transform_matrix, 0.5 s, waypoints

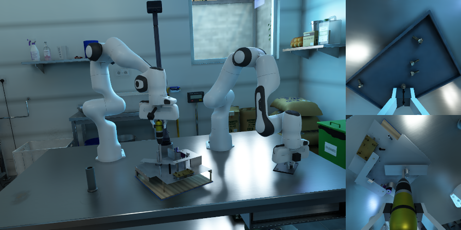R 406 -45 272, 1 -3 -100, -42 -91 2, 34. L 471 605 17, -1 -1 -100, -20 98 0, 2. Camera 1630 -83 572, -98 9 -20, 10 99 -6
right matrix: 0.905 -0.425 0.013 0.406 -0.424 -0.905 -0.031 -0.045 0.025 0.023 -0.999 0.272; gripper: 0.034
left matrix: -0.980 -0.198 -0.008 0.471 -0.198 0.980 -0.005 0.605 0.009 -0.004 -1.000 0.017; gripper: 0.002

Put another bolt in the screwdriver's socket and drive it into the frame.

right matrix: 0.905 -0.425 0.013 0.407 -0.424 -0.905 -0.026 -0.045 0.023 0.018 -1.000 0.267; gripper: 0.025
left gripper: 0.004
